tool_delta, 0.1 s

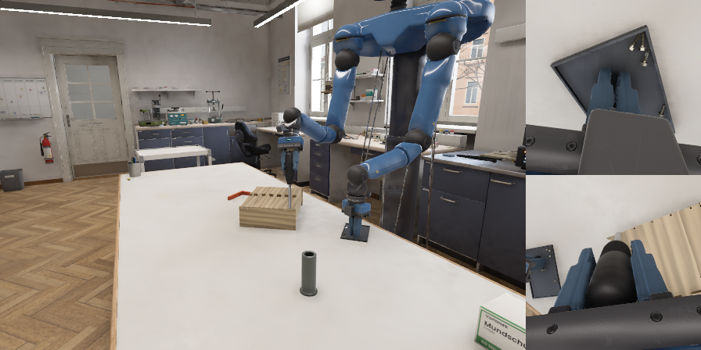R 101 253 1202, -9 87 -48, -92 11 37, 37. L 337 486 1085, 1 100 0, -58 0 82, 7. Base. Camera 501, 0 23 97, 100 2 0

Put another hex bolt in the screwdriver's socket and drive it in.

R495501497502504500491 L500500502500500500493 B500500500
